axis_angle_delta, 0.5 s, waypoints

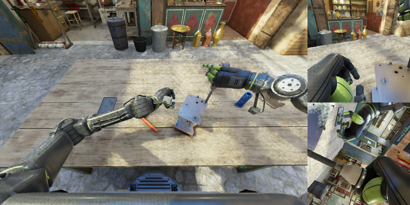R 498 -246 298, 95 17 -27, -18 98 0, 0, tips 15 41 123, 21 47 124, 4 45 122, -12 47 122, -27 89 109. L 457 -106 161, 12 -67 -74, -96 12 -27, 5, tips 18 -32 106, 18 -61 108, 6 -43 74, -10 -40 66, -21 -39 59. Base. Head 0 50. Camera 99 -2 581, 64 0 -77, 0 -100 0

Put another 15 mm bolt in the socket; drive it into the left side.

right position: 0.0 -0.1 -0.7; rotation: -0.80 0.30 -0.52 0.8; thumb: 1.0 2.5 -1.1; index: -0.3 -2.5 -1.5; middle: 0.0 -0.2 -0.1; ring: 0.0 0.0 0.0; little: 0.0 0.0 0.0
left position: 0.0 0.0 0.0; gripper: 0.5; thumb: 0.0 0.0 0.0; index: 0.0 0.0 0.0; middle: 0.0 0.1 0.0; ring: 0.0 0.0 -0.1; little: 0.0 0.0 -0.1
base: 0.0 0.0 0.0
